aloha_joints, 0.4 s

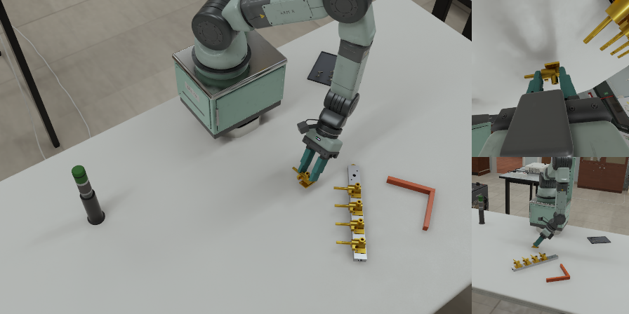R joints -29 55 1 127 -80 35 22, 341 26 52, 18 -54 -82, 98 4 19, 35. Camera 962 -648 1276, -50 35 -79, 57 82 0
[-0.515, 0.955, 0.015, 2.212, -1.404, 0.613, 0.381, 0.37]

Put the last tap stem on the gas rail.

[-0.588, 0.854, 0.052, 2.219, -1.504, 0.649, 0.123, 0.00]
